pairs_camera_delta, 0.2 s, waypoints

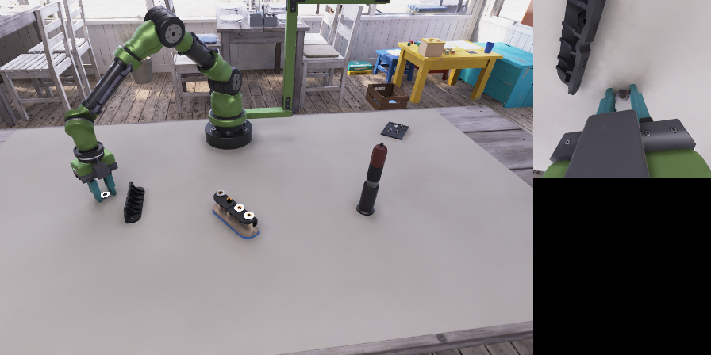R -454 45 925, -1 80 60, -66 44 -61, 29. Camera 604, 1 -80 -60

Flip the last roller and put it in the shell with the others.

position x=+0 y=+2 z=+1 rotation rx=-0.2 ry=+0.0 rz=+0.1 grip=-29
